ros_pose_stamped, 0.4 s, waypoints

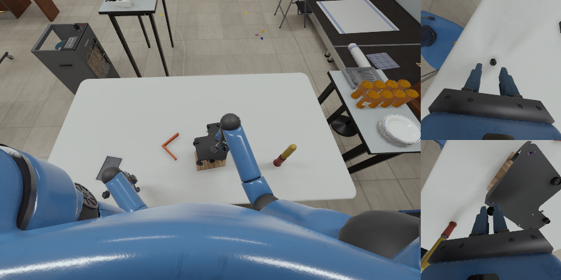R 450 -37 219, 1 -1 -100, 45 89 0, 15. L 254 420 62, 1 -3 -100, 78 63 -1, 40. Base. Camera 94 6 977, 46 4 -89, 9 -100 0
right_pose: {position: {x: 0.4498, y: -0.0365, z: 0.2188}, orientation: {x: 0.229, y: 0.973, z: -0.002, w: 0.003}}
right_gripper: {position: 0.0153}
left_pose: {position: {x: 0.2543, y: 0.4199, z: 0.0616}, orientation: {x: 0.430, y: 0.903, z: -0.010, w: 0.012}}
left_gripper: {position: 0.0397}
base: {forward: 0.0000, left: 0.0000, turn_left: 0.000}

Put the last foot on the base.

right_pose: {position: {x: 0.4498, y: -0.0362, z: 0.2188}, orientation: {x: 0.230, y: 0.973, z: -0.002, w: 0.003}}
right_gripper: {position: 0.0003}
left_pose: {position: {x: 0.2522, y: 0.4255, z: 0.0596}, orientation: {x: 0.435, y: 0.900, z: 0.004, w: 0.000}}
base: {forward: -0.0001, left: 0.0001, turn_left: 0.000}
